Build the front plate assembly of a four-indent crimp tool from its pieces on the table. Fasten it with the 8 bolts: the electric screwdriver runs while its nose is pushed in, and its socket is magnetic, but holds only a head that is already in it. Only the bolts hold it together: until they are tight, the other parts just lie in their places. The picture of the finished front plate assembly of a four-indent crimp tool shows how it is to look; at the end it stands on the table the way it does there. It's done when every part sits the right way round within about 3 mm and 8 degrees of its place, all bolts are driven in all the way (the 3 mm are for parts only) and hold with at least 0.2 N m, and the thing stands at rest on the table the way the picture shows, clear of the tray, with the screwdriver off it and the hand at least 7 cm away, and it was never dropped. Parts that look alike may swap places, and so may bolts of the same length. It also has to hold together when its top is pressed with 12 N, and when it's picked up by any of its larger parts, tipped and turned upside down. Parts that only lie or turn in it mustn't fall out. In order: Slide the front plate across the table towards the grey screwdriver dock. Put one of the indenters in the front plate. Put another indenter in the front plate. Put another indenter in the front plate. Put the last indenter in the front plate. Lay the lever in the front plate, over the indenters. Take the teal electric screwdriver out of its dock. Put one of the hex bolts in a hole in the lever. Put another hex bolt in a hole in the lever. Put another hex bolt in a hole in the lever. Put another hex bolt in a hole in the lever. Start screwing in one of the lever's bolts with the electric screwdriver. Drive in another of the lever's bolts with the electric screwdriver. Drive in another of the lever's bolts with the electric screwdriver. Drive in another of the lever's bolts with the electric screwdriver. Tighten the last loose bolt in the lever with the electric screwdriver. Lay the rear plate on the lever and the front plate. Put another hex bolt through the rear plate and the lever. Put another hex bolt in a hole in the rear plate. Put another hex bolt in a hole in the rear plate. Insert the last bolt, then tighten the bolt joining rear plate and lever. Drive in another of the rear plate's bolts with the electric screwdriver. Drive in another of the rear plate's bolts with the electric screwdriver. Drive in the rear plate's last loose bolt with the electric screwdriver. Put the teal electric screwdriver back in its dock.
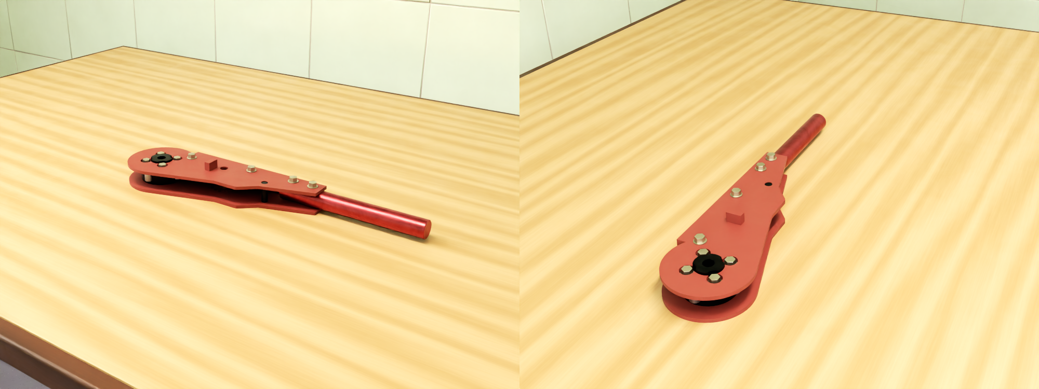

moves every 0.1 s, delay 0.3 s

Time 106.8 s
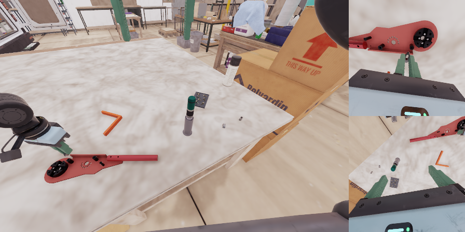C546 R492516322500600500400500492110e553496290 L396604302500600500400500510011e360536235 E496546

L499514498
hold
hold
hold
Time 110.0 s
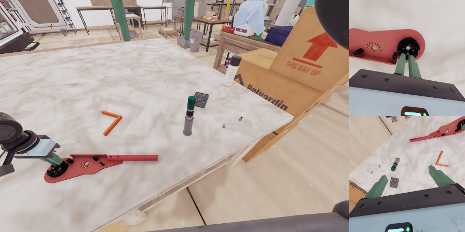C546 R492516322500600500400500492110e553496289 L387614297499600500400499499011e358540228 E496546

L501501500
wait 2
L500500500
hold
L499501500
L499502500
L500504500
L500504500
hold
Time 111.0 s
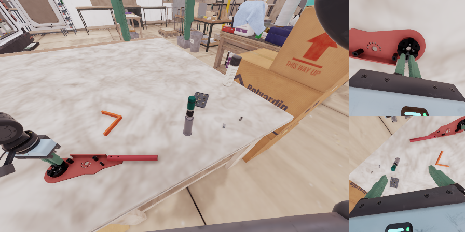C546 R492516322500600500400500492110e553496289 L387614297499600500400499499011e358540229 E496546

hold
L500500500
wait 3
L500500502
L500500503
L500500503
L500500501500500500507
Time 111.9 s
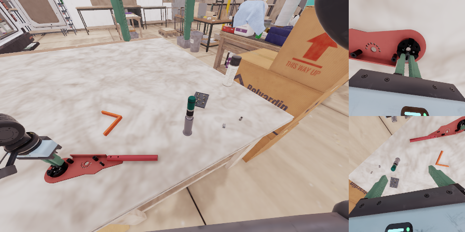C546 R492516322500600500400500492110e553496289 L387616297499600500400499499011e358541229 E496546

hold
hold
hold
hold
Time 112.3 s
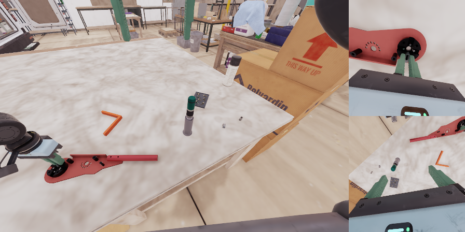C546 R492516322500600500400500492110e553496289 L387616298499600499400499499015e358541230 E496546

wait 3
L500499500
L500492500
L500484501
L500482500
L500484500
L500491500
